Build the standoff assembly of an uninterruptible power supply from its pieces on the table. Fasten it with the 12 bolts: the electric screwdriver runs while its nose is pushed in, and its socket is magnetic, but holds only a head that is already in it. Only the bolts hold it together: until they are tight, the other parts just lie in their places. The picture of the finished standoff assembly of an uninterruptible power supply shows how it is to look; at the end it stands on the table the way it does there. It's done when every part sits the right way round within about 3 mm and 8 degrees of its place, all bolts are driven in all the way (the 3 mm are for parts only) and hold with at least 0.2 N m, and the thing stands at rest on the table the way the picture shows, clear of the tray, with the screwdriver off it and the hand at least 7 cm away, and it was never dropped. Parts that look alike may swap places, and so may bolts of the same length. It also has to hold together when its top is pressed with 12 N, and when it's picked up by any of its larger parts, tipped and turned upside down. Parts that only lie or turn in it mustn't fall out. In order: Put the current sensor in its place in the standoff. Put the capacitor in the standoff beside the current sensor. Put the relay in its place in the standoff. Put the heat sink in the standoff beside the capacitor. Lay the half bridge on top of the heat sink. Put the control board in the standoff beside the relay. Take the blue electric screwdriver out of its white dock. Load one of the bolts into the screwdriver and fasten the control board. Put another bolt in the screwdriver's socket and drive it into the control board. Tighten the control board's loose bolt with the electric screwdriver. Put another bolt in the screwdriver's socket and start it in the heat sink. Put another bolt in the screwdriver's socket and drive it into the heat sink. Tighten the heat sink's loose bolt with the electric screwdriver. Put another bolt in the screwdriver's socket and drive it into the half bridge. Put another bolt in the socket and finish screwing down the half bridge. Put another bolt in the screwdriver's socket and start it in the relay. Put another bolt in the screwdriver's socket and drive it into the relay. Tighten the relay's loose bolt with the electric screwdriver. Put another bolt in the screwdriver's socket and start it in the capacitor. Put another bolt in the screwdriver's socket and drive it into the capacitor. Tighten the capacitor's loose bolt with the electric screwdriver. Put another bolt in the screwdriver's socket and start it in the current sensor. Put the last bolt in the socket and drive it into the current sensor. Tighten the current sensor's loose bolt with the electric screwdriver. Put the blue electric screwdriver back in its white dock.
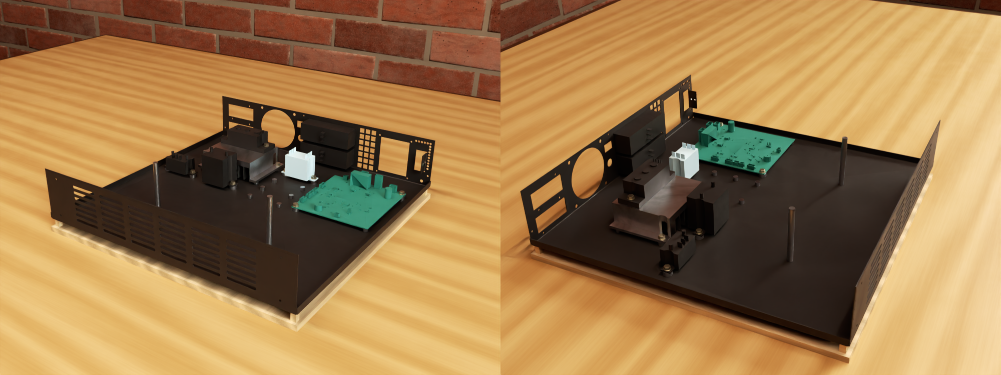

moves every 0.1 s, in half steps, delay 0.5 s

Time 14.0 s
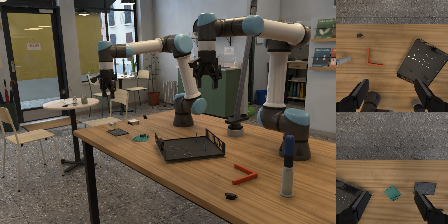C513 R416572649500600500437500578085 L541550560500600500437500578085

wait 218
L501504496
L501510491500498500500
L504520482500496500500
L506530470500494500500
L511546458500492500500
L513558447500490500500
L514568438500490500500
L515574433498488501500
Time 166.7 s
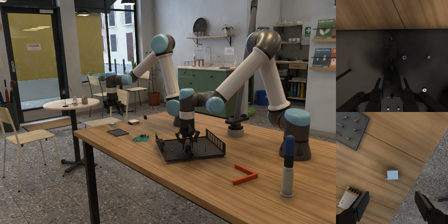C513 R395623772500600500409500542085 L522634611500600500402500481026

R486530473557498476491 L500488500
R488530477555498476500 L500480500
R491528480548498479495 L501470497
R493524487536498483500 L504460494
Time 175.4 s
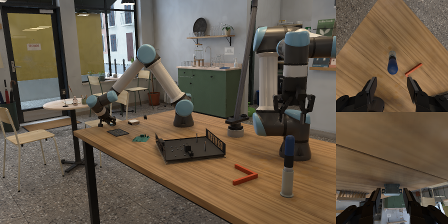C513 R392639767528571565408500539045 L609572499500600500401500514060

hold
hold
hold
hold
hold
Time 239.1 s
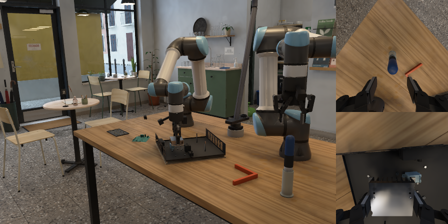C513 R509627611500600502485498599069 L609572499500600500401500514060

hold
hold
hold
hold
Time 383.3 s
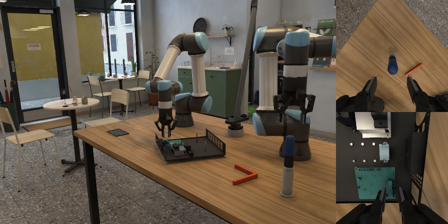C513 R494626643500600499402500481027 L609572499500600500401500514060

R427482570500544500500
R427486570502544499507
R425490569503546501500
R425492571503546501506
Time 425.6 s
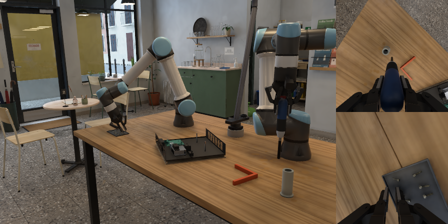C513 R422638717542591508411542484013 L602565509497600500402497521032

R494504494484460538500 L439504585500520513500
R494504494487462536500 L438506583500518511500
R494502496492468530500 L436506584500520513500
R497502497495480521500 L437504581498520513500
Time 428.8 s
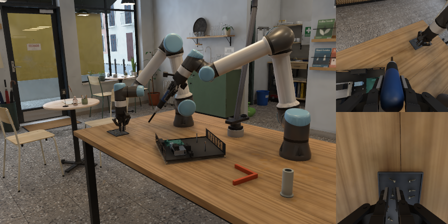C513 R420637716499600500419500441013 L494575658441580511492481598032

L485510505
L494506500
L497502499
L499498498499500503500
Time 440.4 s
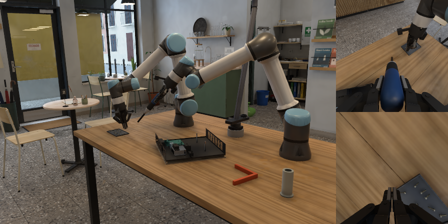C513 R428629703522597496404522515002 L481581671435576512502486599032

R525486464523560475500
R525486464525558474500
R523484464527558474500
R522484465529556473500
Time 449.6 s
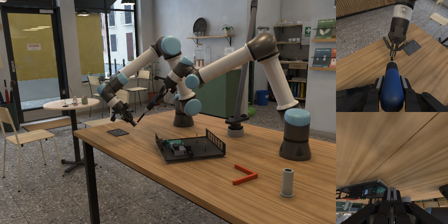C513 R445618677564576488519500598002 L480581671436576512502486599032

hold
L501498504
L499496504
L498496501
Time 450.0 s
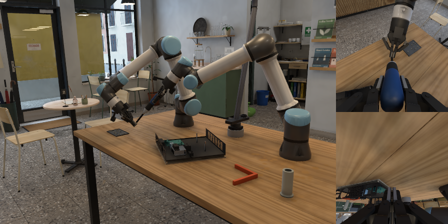C513 R445618677564576488519500598002 L478582672435576512502486599032

L497498499
L499500498
L501500497
hold
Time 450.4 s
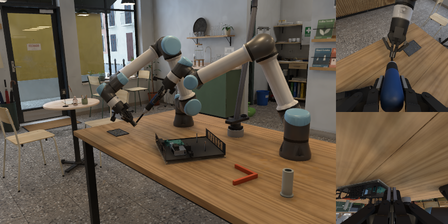C513 R445618677564576488519500598002 L478582672435575512502486599032

L500500500
hold
hold
hold
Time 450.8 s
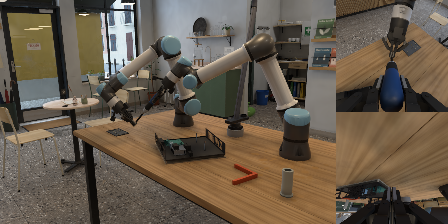C513 R445618677564576488519500598002 L478582672436576512502486599032

hold
hold
hold
hold
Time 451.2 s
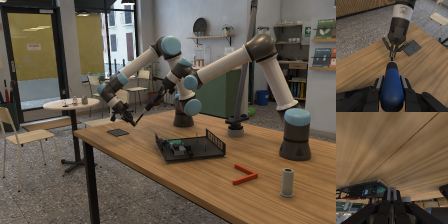C513 R445618677564576488519500598002 L478582672435576512502486599032

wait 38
L504496501
L506494500
L508490499
L508488499
L506488500
L504492499
hold
hold
hold
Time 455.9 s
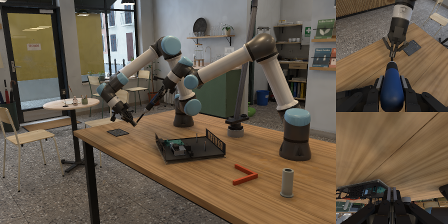C513 R445618677564576488519500598002 L479581671435576512502486599032

hold
hold
hold
hold
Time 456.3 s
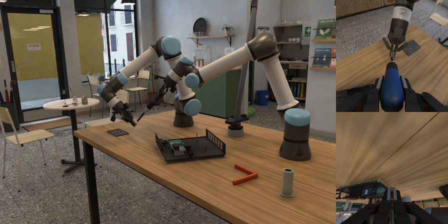C513 R445618677564576488519500598002 L480580671435576512502486599032

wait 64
L496502501
L492506503
L492506501
L494504500
L496502499
L497500499
hold
L503502501
L503500503
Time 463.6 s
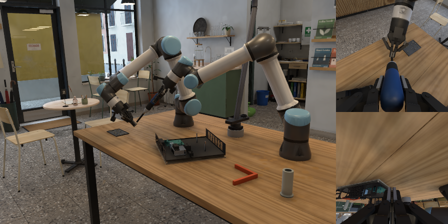C513 R445618677564576488519500598002 L479581672436576512502486599032

L501498504
L498496501
L497496499
hold
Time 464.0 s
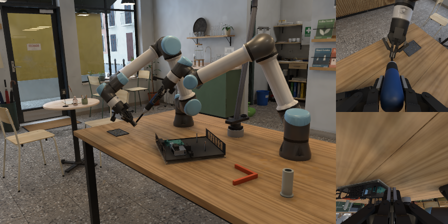C513 R445618677564576488519500598002 L478581671435576512502486599032

L501500497
hold
L500500500
hold
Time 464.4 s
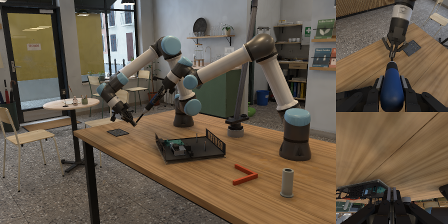C513 R445618677564576488519500598002 L478582672435576512502486599032

hold
hold
hold
hold
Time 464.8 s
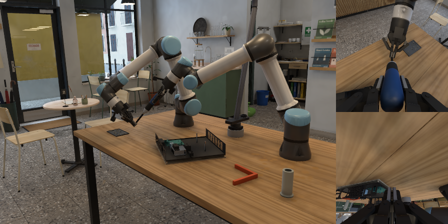C513 R445618677564576488519500598002 L478582672435575512502486599032

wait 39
L502496499
L506492500
L508490499
L508488499
L508488499
hold
hold
hold
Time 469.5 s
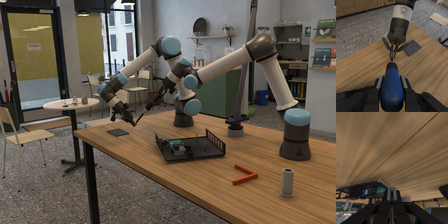C513 R445618677564576488519500598002 L479581672435576512502486599032

hold
hold
hold
hold
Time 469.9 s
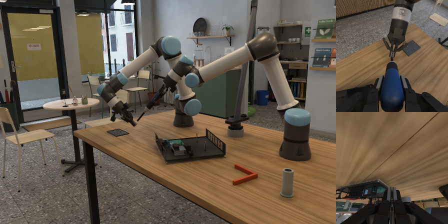C513 R445618677564576488519500598002 L480579671435575512502486599032

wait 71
L497500499
L494506500
L492510501
L494506500
L496502499
L497502499
hold
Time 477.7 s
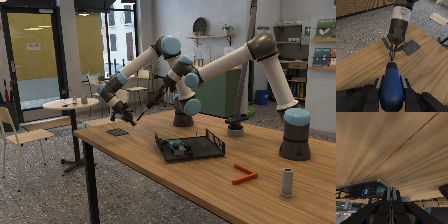C513 R445618677564576488519500598002 L480580671435576512502486599032

L503500501
hold
L501498502
L499496503
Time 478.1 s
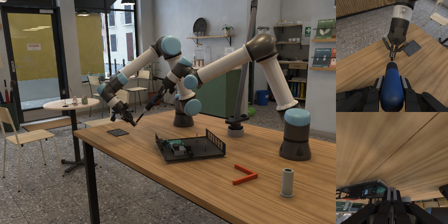C513 R445618677564576488519500598002 L478582671436576512502486599032

L498496501
hold
L499500498
hold
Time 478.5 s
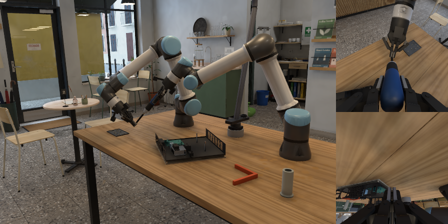C513 R445618677564576488519500598002 L478582672435575512502486599032

hold
hold
hold
hold
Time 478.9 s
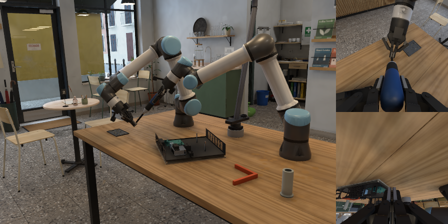C513 R445618677564576488519500598002 L478582672435576512502486599032

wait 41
L504496501
L506492500
L508488499
L509488497
L506490498
L502494499
hold
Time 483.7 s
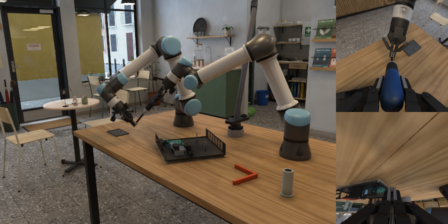C513 R445618677564576488519500598002 L479581672435575512502486599032

hold
hold
hold
hold
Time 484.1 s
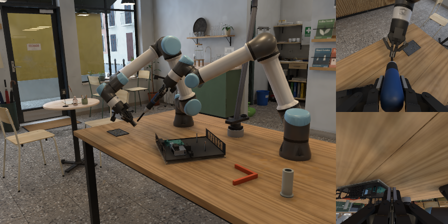C513 R445618677564576488519500598002 L480580671435576512502486599032

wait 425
L500502500
L498512501
L496520501
L496516501
R500498500 L496508501
L496502499
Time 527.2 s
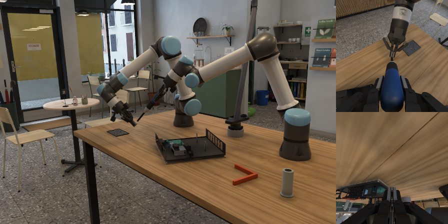C513 R445618677564576488519500598002 L480580671435575512502486599032

hold
L500502500
L503502501
L501500502
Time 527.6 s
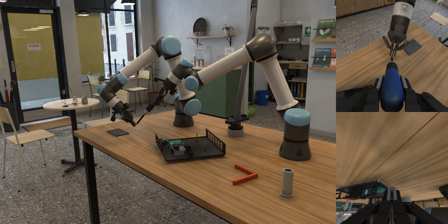C513 R445618677564576488519500598002 L479583671435576512502486599032

L497498503
L496498501
hold
L499500498
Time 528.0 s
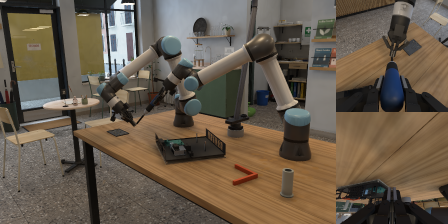C513 R445618677564576488519500598002 L479584671435575512502486599032

L499502498
hold
L498502501
hold
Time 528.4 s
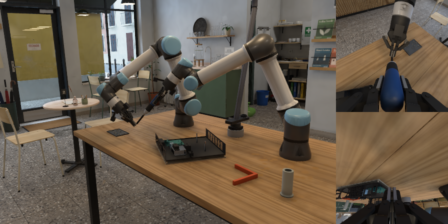C513 R445618678564576488519500598002 L479583672436576511501487599032

hold
hold
hold
hold
hold
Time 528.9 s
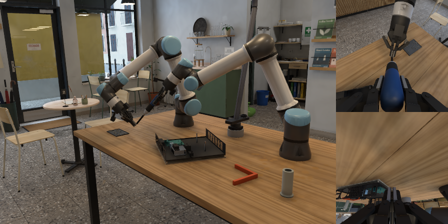C513 R445618678564576488519500598002 L479583672435575512502486599032

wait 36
L498502501
L494504502
L492506503
L494508502
R502498499 L494508500
hold
L496506499
hold
hold
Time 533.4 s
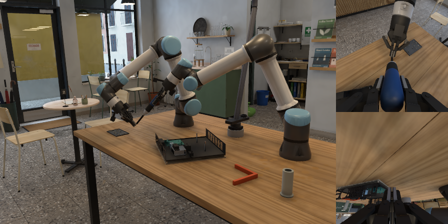C513 R445618678564576488519500598002 L478584672436576511501486599032

L498502501
L500500500
L500500500
hold
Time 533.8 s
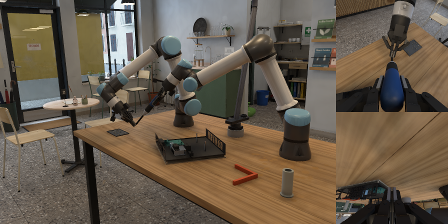C513 R445618678564576488519500598002 L478585672435575512502486599032

hold
hold
hold
hold
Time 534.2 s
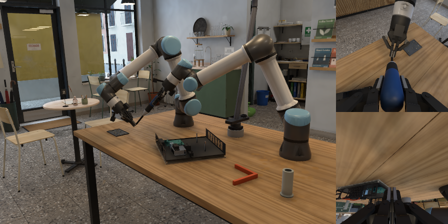C513 R445618678564576488519500598002 L478584672435575512502486599032

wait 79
L500500500
R502498499499500498514
R502500499499500498506 L500500500
hold
hold
hold
R498498501 L502496499
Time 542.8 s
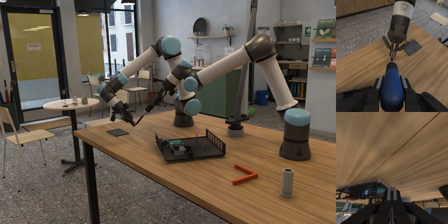C513 R445618678564576488519500598002 L478584672435575512502486599032

R496494499 L504494499
R491492503503504501500 L509488497500500500500
R486490509507508502500 L517482494499500498500
R480490515514514504500 L527474486498500494500
R478494521521524505500 L538470476498500488500
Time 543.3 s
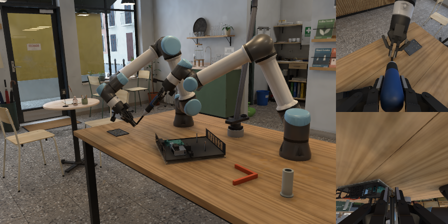C513 R445618677565575488519500598012 L478584672436576512502486599032

R476502528528534507500 L547470464497500480500
R477510536535544509500 L557472450495500474500
R477514538538550512500 L562478442494500470500
R476516540539554514500 L569482436492500465500
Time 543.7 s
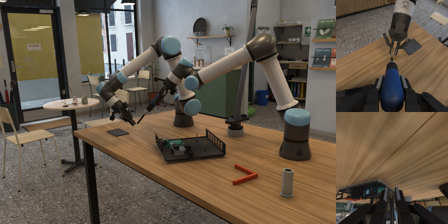C513 R443617678564576487522498598012 L480582671436576511502486599032

R475516543537556515500 L570494435493500462500
R477518542534556513500 L569506436492500465500
R478516540532558514500 L565518439492500465500
R480516539529558515500 L560528443493498467500
